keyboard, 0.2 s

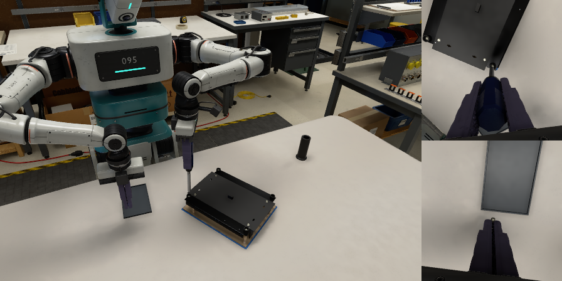R -254 704 656, 0 100 0, 96 0 29, 2. L -58 571 714, 0 100 0, -8 0 -100, 29. Base. Camera 782, 1 57 82, 100 -2 0

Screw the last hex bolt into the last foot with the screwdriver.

R> d1 r4 s3 e8 x2 L> x29
